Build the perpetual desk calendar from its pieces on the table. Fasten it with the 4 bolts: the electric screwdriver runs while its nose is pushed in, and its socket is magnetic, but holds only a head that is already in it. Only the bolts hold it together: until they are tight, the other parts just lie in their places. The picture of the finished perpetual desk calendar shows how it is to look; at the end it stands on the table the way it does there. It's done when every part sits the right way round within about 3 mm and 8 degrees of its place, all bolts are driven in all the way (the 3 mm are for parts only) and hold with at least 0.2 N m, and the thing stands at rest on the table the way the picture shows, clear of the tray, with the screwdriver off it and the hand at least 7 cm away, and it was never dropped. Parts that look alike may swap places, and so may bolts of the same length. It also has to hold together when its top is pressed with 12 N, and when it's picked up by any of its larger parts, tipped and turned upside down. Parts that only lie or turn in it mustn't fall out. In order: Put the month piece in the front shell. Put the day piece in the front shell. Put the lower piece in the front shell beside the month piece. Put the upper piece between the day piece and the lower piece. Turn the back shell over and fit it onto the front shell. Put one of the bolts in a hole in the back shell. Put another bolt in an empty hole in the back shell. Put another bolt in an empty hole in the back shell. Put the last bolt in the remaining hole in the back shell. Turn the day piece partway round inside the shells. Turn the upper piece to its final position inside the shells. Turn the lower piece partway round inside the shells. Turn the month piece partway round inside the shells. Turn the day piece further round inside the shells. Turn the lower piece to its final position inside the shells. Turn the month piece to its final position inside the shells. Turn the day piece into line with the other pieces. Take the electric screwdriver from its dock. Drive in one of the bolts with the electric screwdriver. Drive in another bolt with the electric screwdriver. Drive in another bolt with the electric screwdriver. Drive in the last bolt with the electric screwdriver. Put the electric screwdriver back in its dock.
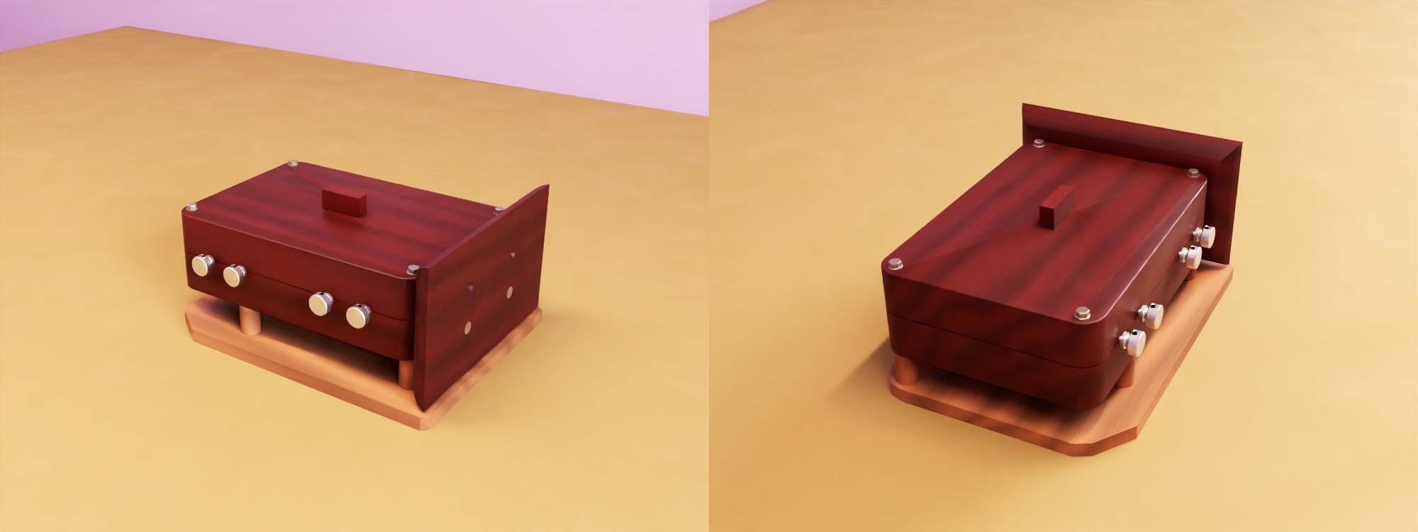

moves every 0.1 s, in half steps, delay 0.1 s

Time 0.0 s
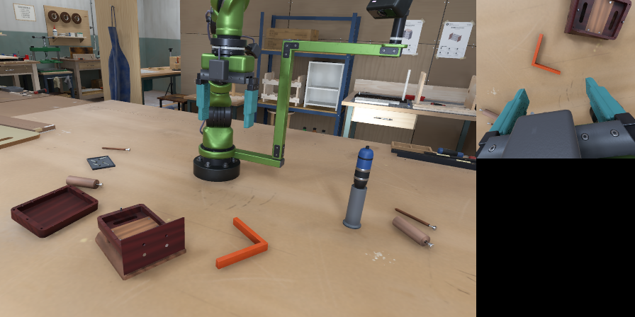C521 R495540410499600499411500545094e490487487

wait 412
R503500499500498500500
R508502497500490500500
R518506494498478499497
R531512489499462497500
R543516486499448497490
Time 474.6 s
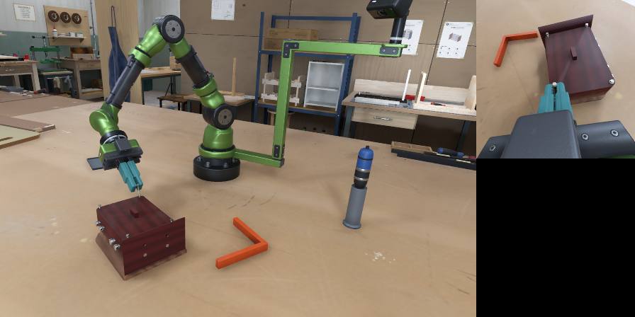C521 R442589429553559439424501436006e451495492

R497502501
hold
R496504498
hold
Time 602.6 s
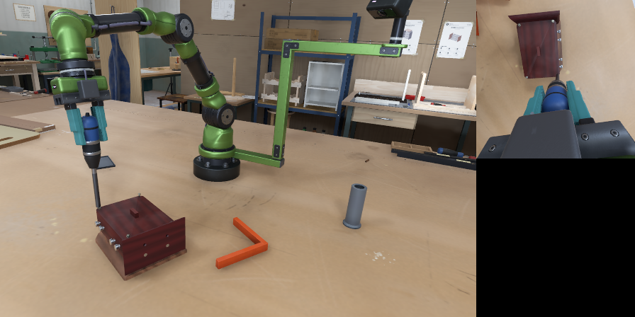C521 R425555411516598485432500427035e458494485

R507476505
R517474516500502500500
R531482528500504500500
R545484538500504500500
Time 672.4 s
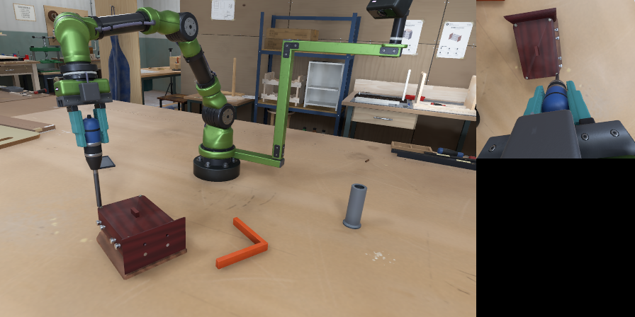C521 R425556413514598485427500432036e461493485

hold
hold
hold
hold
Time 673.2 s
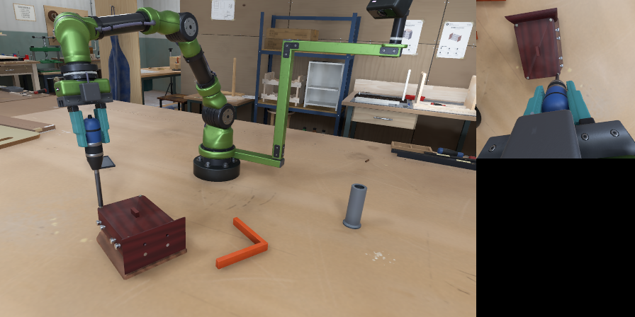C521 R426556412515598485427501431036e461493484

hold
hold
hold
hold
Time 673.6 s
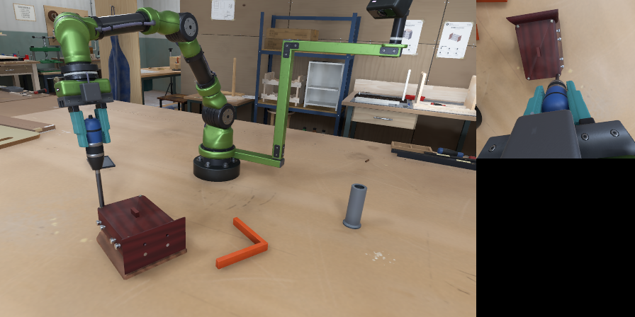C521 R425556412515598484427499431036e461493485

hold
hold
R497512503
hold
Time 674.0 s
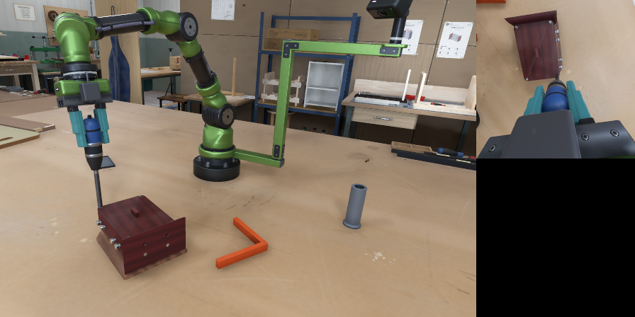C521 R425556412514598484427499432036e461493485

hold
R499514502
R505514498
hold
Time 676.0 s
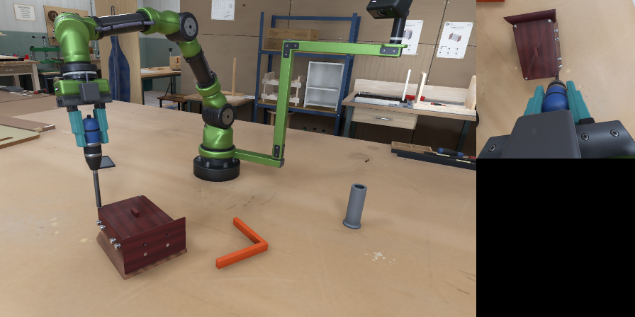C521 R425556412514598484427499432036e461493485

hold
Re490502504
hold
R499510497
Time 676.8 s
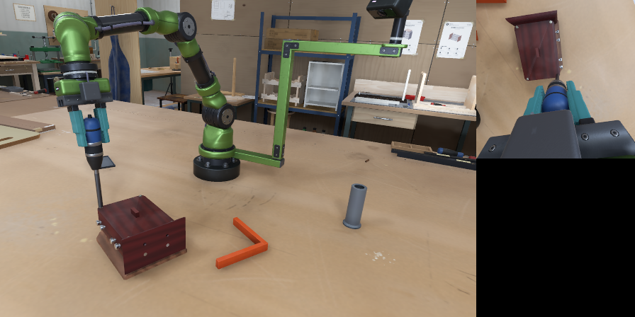C521 R425556412514598484427499431036e460493485

R501488498
R500484500
R499476502
R497464501
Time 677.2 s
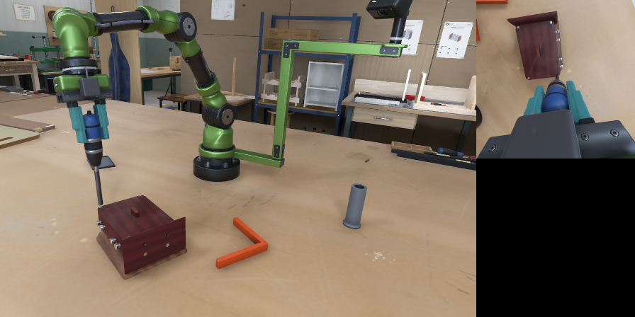C521 R426554412515598484427500431036e460493485

R496470500
hold
R500498500
hold
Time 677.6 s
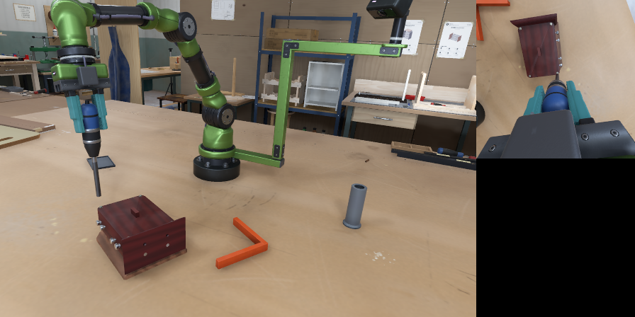C521 R425549412515598484427500431036e460493485

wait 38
R500500500
R500502500
R500508500
R500516500
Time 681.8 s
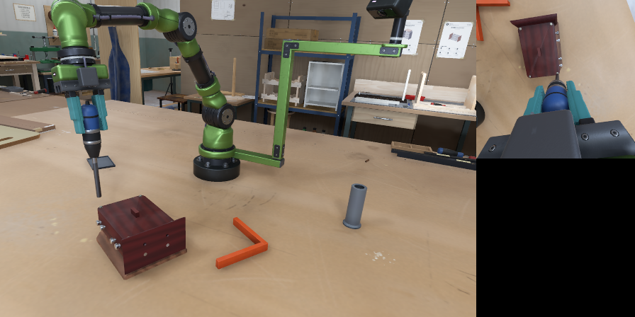C521 R425549412515598484427500431036e460493485

R501520498
R503520499
R503518499
R501512498
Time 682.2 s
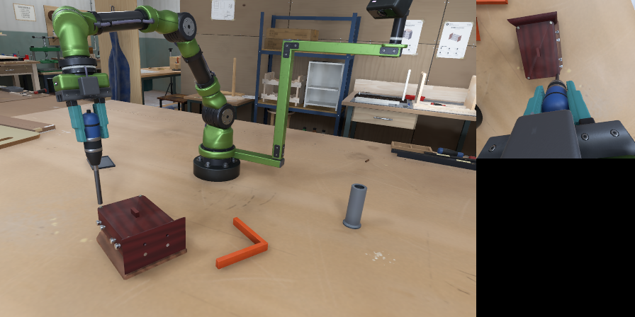C521 R426554412515598484427500431036e460493485

R500508500
hold
R499502502
hold
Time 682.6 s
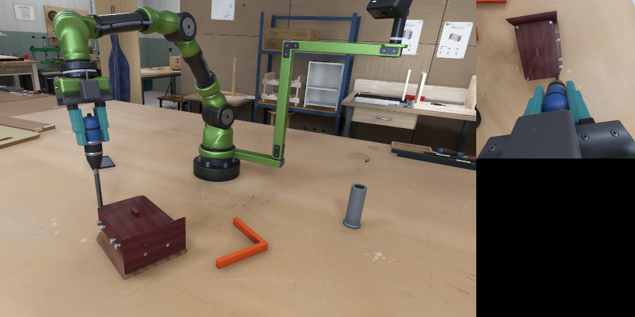C521 R426555412515598484427500431036e460493485

hold
hold
hold
R500504500
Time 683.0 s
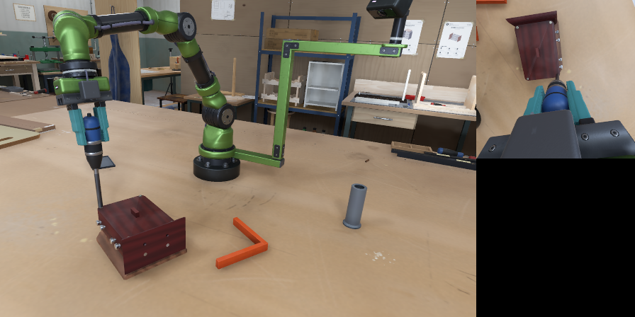C521 R426555412515597484427500431036e460493485

R500508500
R500512500
R500514500
R500514500
hold
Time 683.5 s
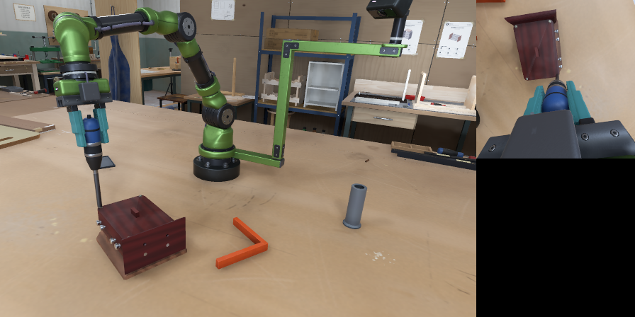C521 R425556412514598484427500431036e460493485

R500514496
R497516501
hold
R504518495
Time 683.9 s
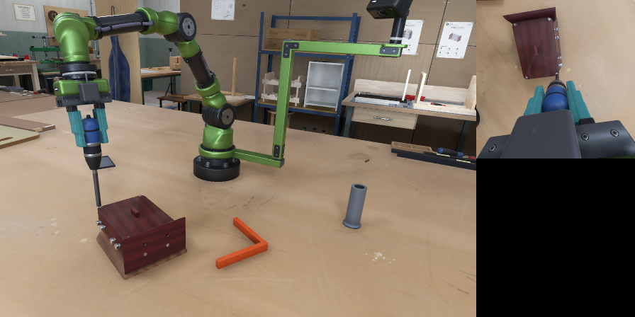C521 R425556412514598486427500432036e459494485

R496518500
hold
hold
R496516500
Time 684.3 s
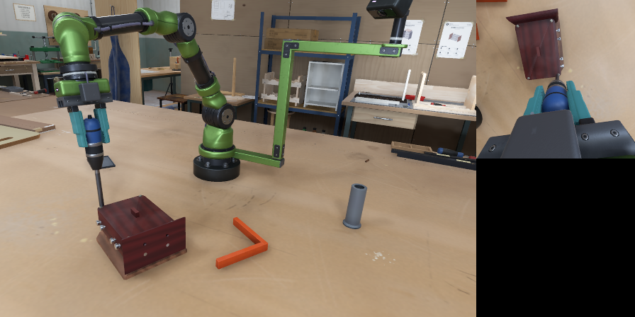C521 R426556412516597485427501431036e459494485

hold
hold
hold
hold
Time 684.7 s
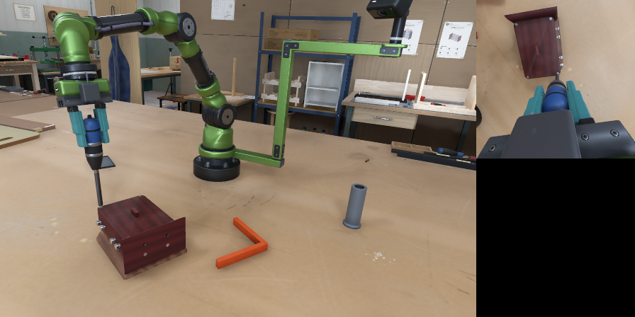C521 R426556412515598486427501431036e459494485

hold
hold
hold
hold
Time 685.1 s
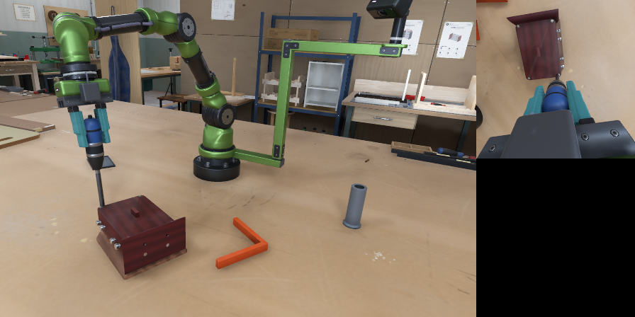C521 R426556412516597484427501431036e459494485

R501518503
hold
hold
hold
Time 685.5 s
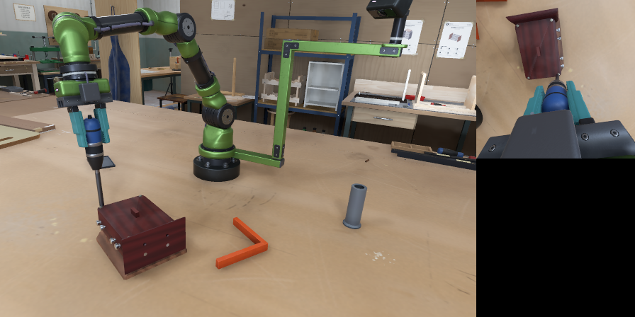C521 R426556412516598485427502431036e459494485

hold
hold
hold
hold
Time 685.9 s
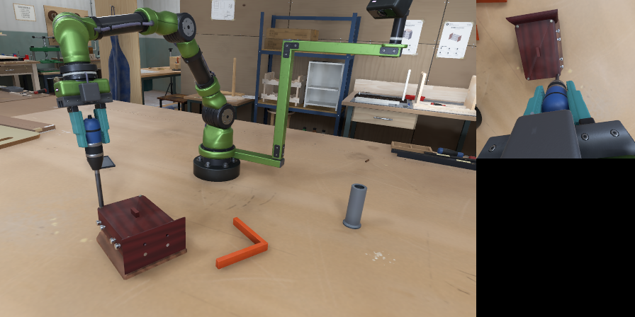C521 R426556412516597484427501431036e459494485

hold
R506518496499498497500
hold
R501516503
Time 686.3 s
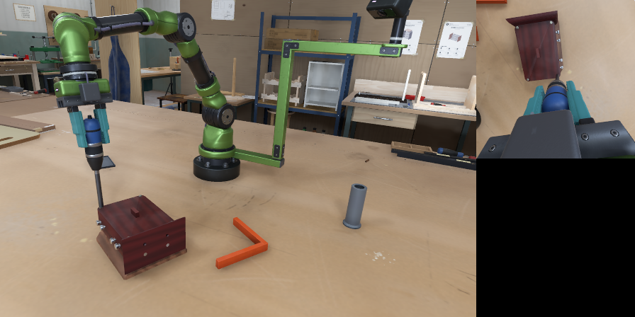C521 R425556412515597483428499431036e459493485

hold
hold
R497518503
hold
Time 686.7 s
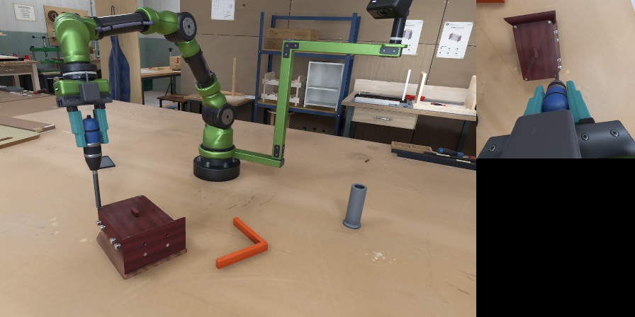C521 R425556412513598483427498431036e460493486

hold
hold
hold
R500514500
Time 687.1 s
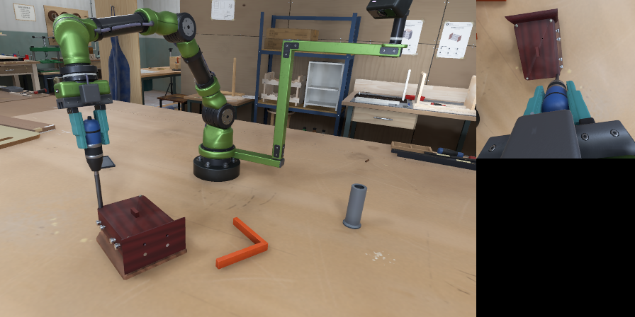C521 R426557412515598485428500431036e459494485

hold
hold
hold
hold
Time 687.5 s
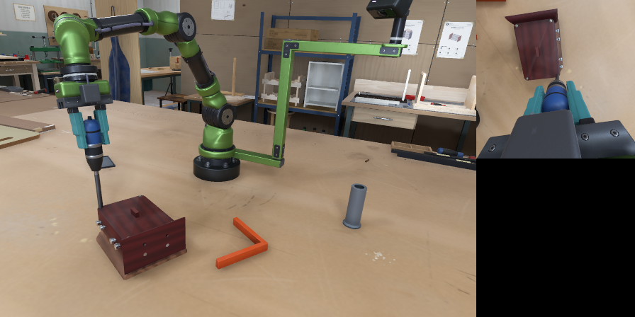C521 R426557412515598484428500431036e459493485

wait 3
R498510499
R498508499500498500500
R497504501
R497502501499496502500
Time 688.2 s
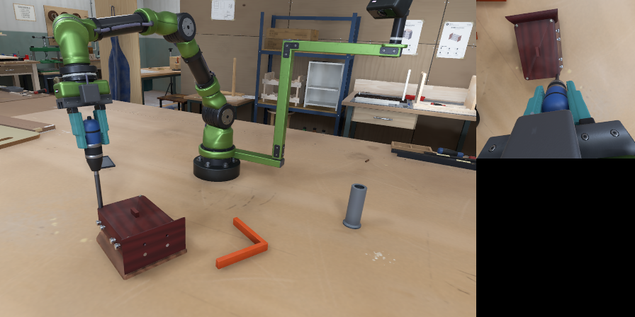C521 R425557412515598485428500431036e459494485

R497502501
R496502500499496502500
R496500500
R496500500501496503500
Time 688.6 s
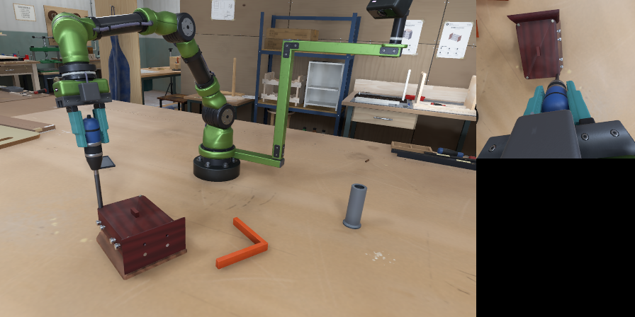C521 R425556412516597484430500429036e459494485

R497500501501496503500
R497500501
R497496501501498503500
R497494501
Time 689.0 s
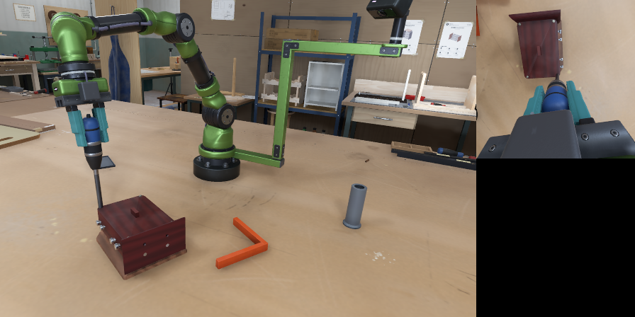C521 R425556412517597485431501427036e459494485

R497490501
R497488501
hold
hold
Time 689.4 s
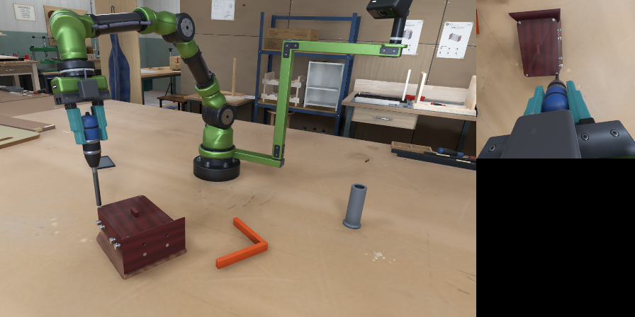C521 R425555413516598485432500427036e459494485

hold
hold
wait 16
R500494500
R502484496
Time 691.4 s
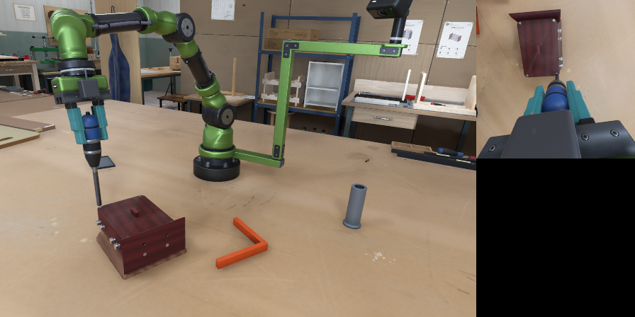C521 R425554412516598485432500427036e459494485

R507476490
R517480481
R527488468500502500500
R539492454
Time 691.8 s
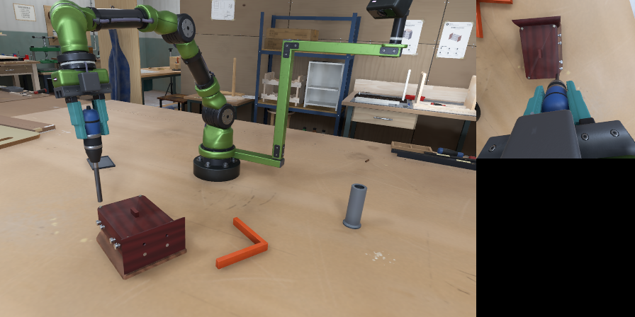C521 R427551409516598485432500427036e459494484

R546490448498504499500
R548490442498504499500
R546488441500504500500
R548492442500504500500
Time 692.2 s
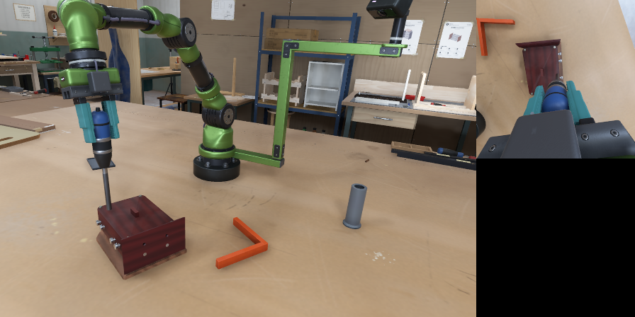C521 R437549397516598485430500429036e461497477

R547494446
R543494451500502500500
R533492458500502500500
R523494471
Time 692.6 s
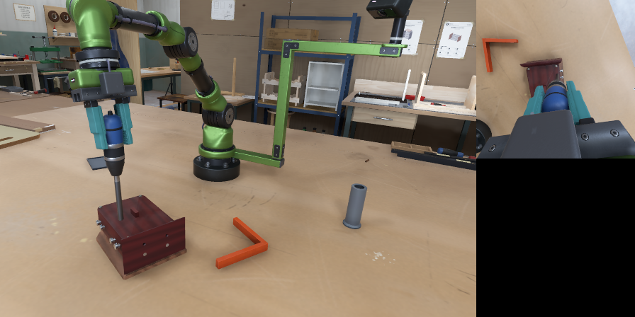C521 R447548386515598485428500430036e463503468

R514494482498502499500
R508496492
hold
hold
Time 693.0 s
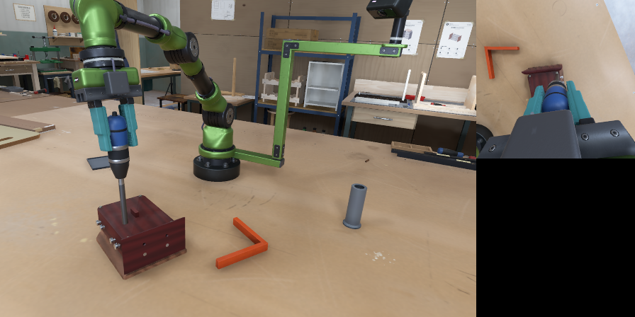C521 R450547383515598484427500431036e464506464

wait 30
R500502500
R499506502
R499512502
R501518503
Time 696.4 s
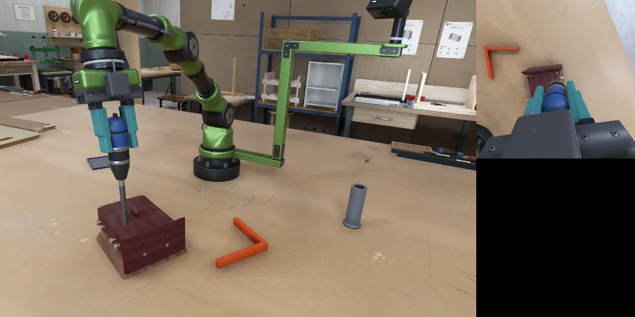C521 R450548383515598484427500431036e464506464

R502524501
R502524501
R502520501
R500512500
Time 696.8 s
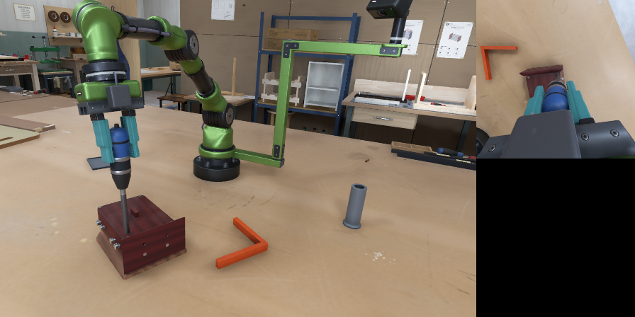C521 R450553383515597484427500431036e464505466

R499506502
R499502502
hold
hold
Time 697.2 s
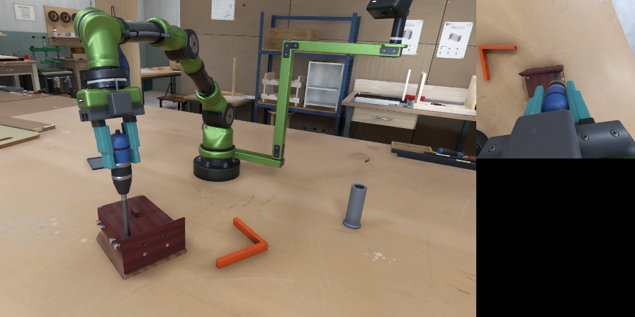C521 R450555383515597484427500431036e464504466

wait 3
R500502500
R500506500
R500510500
R500512500
hold
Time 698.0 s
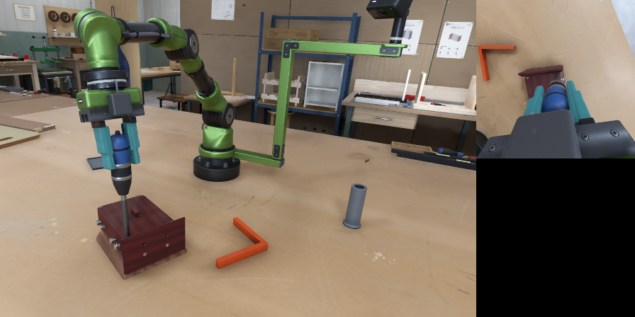C521 R450556383515597484427500431036e464504466

R501510498
R503512499
R500512500
hold
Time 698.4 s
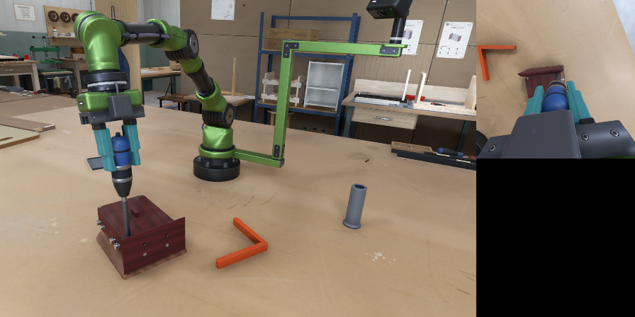C521 R450556383515598484428500431036e464504466

R498510499
R498512499
hold
hold
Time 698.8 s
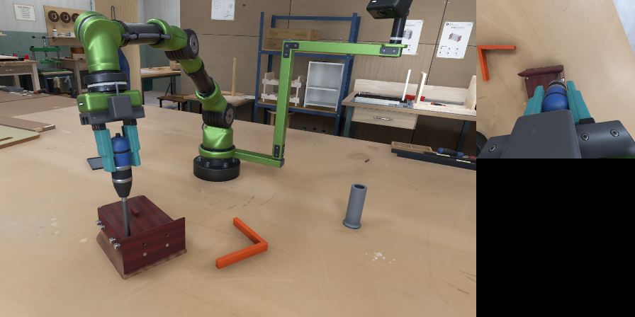C521 R450557383515597484427500431036e464504466

hold
R500512500
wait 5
R499508497
R499506497500498500500
R499504497
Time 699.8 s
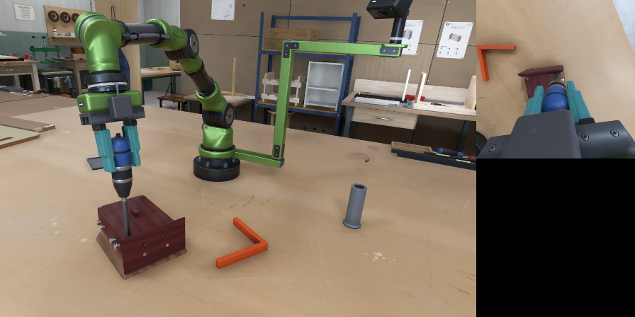C521 R450557383515597484427500431036e464504466

R499502497499498502500
R499502497499496502500
R498500499
R498500499500498500500
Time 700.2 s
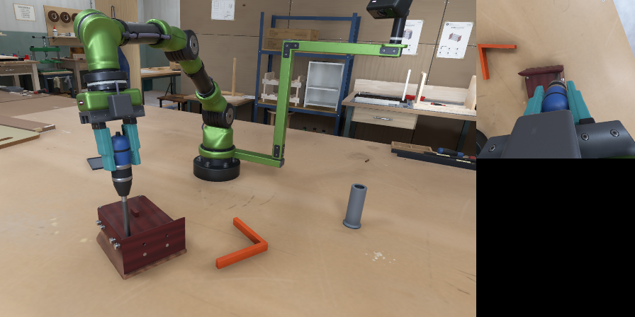C521 R450556383515598485429500430036e464505465

R498500499500496500500
R499498497499496502500
R499496497
R498494499497498501500
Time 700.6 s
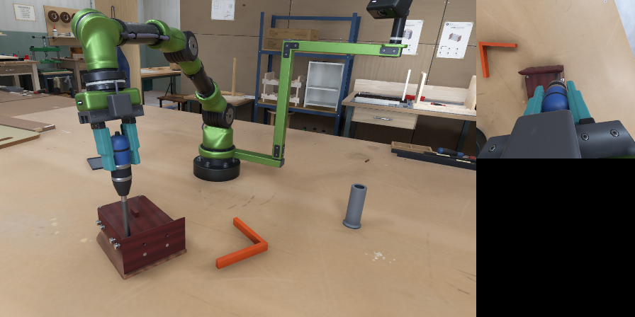C521 R450556383516598485431501428036e464506465

R498492499497496501500
R500490500
R503486499
hold
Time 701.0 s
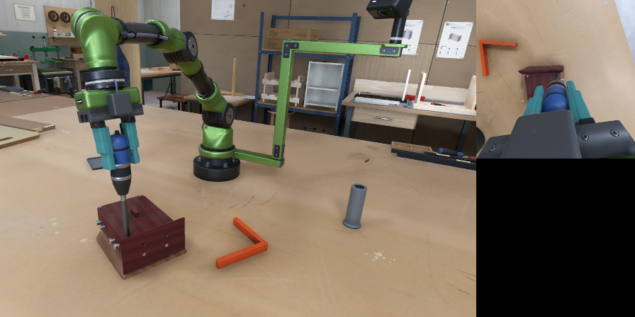C521 R450555383516598485432500427036e464506465

R500496500
hold
hold
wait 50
R500486500
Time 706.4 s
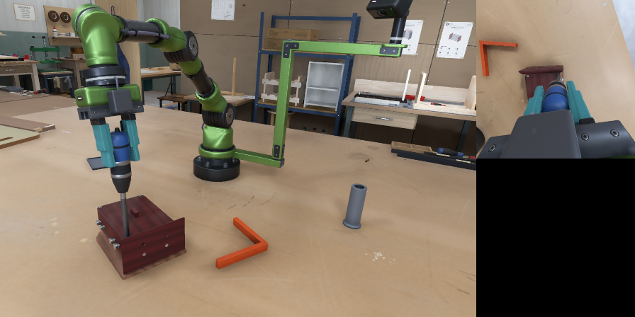C521 R450554383516598485432500427036e464506465

R500468500
R507458503500498500500
R522454509500494500500
R543462516501488503500
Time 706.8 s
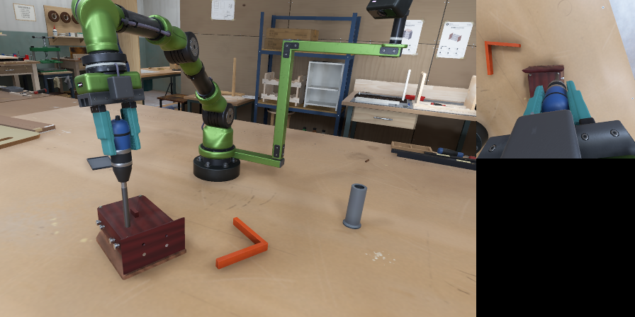C521 R451548383516598485433500426036e464506464

R565478525501482503500
R582492532501476503500
R594496535502474501500
R598496539502474501500
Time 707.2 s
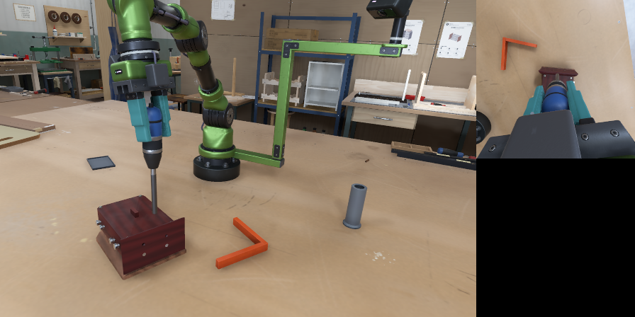C521 R466544389516598488444499417036e470499470

R600496540502472501500
R598496539501472503500
R599498538502472501500
R598498539500472500500
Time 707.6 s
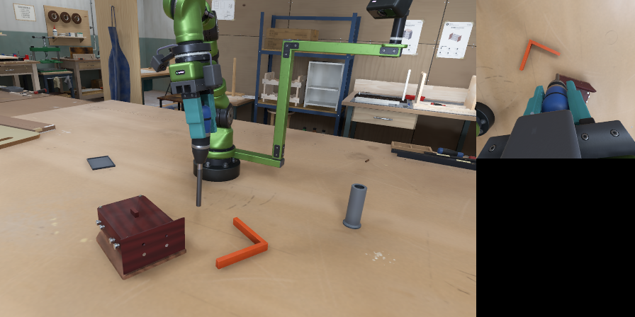C521 R488543397517598492463499407036e477492478

R594498540500472500500
R596494541502472501500
R596494541502472501500
R598494541501474498500
